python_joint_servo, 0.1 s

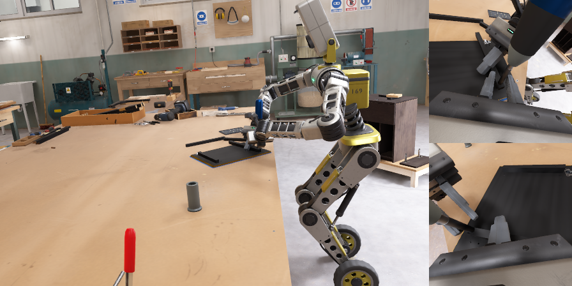R joints 72 19 -101 101 -148 30 47, 435 131 23, 36 73 -58, 90 -44 1, 0. L joints 20 67 -38 115 -65 46 -65, 384 160 54, 18 -84 -51, -98 -21 0, 24. Torso joints 312. Base. Camera 317 1846 521, 15 -95 -26, -99 -13 -8
right.servo_j([1.257, 0.325, -1.765, 1.758, -2.591, 0.527, 0.825])
right.gripper.move(0.000)
left.servo_j([0.348, 1.175, -0.656, 1.999, -1.130, 0.803, -1.129])
left.gripper.move(0.024)
torso.move(0.312)
base.move(0.000, 0.000, 0.000)

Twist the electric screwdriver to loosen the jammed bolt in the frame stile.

right.servo_j([1.254, 0.307, -1.797, 1.724, -2.561, 0.534, 0.816])
left.servo_j([0.516, 1.010, -0.690, 1.771, -1.061, 1.201, -1.333])
torso.move(0.311)
